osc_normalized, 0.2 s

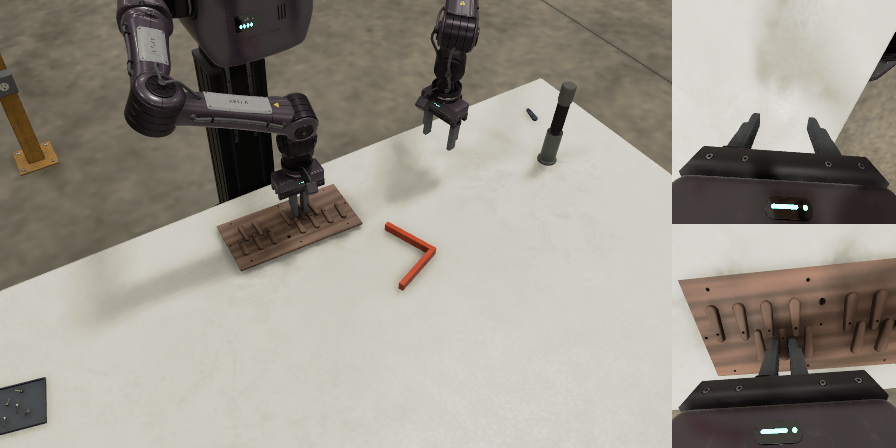R 375 -53 27, 0 0 -100, -5 -100 0, 13. L 389 329 93, 0 -1 -100, -98 -18 0, 68. Base. Camera 1348 -524 1148, -58 34 -74, 51 86 0

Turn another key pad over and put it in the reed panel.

[0.001, 0.000, -0.012, 0.000, 0.000, 0.000, 1.00, 0.000, 0.000, 0.000, 0.000, 0.000, 0.000, -0.24, 0.000, 0.000, 0.000]
